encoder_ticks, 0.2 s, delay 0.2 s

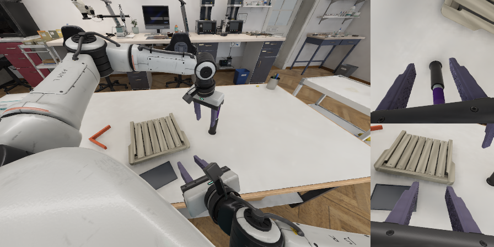R joints 75 11 -100 130 16 -63 -108, 316 180 927, 40 75 -53, 88 -47 0, 50. L joints 109 48 -109 99 91 -74 52, 533 247 936, 23 0 -97, -2 100 0, 64. Torso joints 333. Base. Head 38 42. Camera 135 52 1309, 58 46 -67, 62 -78 0
2896,2178,908,3524,2231,1335,814,50,3283,2591,804,3179,3083,1203,2638,64,333,0,0,2048,2485,2528

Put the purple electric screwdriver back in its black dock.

done
